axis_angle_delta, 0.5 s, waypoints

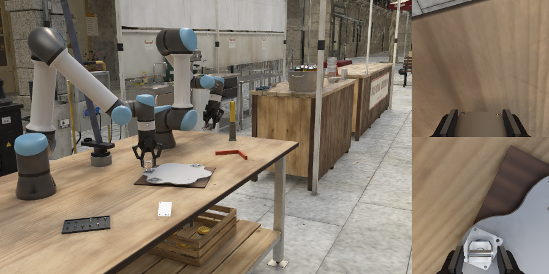R 309 -25 58, 0 0 -100, 71 70 0, 39. L 180 752 73, -4 -32 -95, 97 -23 3, 50. Camera 1423 -1412 576, -49 84 -23, 86 50 -2

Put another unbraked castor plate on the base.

right position: 1.0 2.6 7.1; rotation: 0.44 0.09 -0.90 8.7
left position: 5.7 -12.1 2.8; rotation: -0.88 -0.16 0.44 13.5; gripper: 4.3
